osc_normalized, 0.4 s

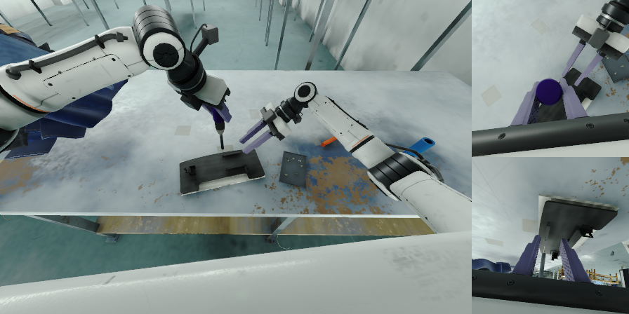R 524 -82 72, -10 71 -70, -99 -14 0, 40. L 531 -3 216, 39 -30 -87, -61 -80 1, 37. Base. Head -6 54. Camera 143 -7 528, 58 -6 -81, -10 -99 0

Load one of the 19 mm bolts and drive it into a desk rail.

[0.020, 0.134, -0.059, -0.013, -0.005, 0.006, 0.38, 0.000, -0.003, -0.019, 0.000, 0.000, 0.000, 0.98, 0.000, 0.000, 0.000, 0.000, 0.000]
